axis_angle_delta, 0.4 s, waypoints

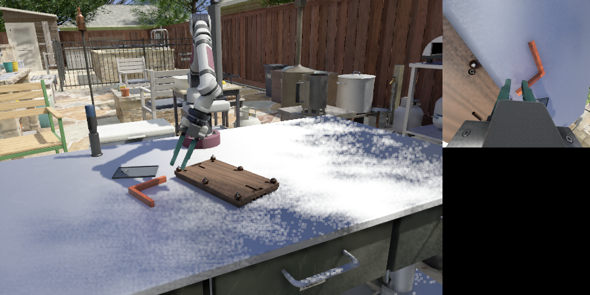R 414 -224 85, -3 -45 -89, -25 -86 44, 23. Camera 1343 -471 444, -88 37 -31, 40 92 -3

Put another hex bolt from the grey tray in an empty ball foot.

position: -8.6 -4.6 -0.2; rotation: 0.14 0.95 0.29 27.8; gripper: 2.6
